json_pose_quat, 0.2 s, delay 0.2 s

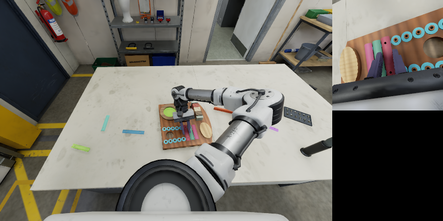R 579 -115 39, -59 -22 -77, -12 98 -18, 24. Base. Head 0 52. Camera 245 0 658, 62 0 -79, 0 -100 0
{"arm": {"position": [0.579, -0.115, 0.039], "rotation": [0.319, 0.029, -0.941, 0.105], "gripper": 0.024}, "base": [0.000, 0.000, 0.000], "head": [-0.001, 0.907]}

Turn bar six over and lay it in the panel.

{"arm": {"position": [0.579, -0.113, 0.048], "rotation": [0.319, 0.028, -0.942, 0.105]}, "base": [0.000, 0.000, -0.001], "head": [-0.002, 0.907]}
